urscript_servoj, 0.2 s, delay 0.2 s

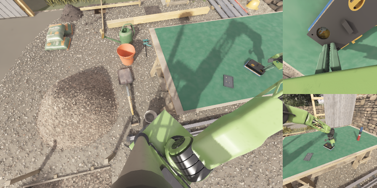R joints 8 60 68 -5 45 28, 1094 -152 27, 12 -8 -99, 53 85 0, 6. Torso joints 578. Base. Camera -22 235 713, 25 26 -93, 72 -69 0
servoj([0.1313, 1.0416, 1.1783, -0.0832, 0.7921, 0.4857])
rq_move(240)
set_torso([0.578])
set_base([0.000, 0.000, 0.0000])

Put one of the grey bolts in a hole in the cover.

servoj([0.1394, 1.0649, 1.1100, -0.0298, 0.9077, 0.4413])
rq_move(206)
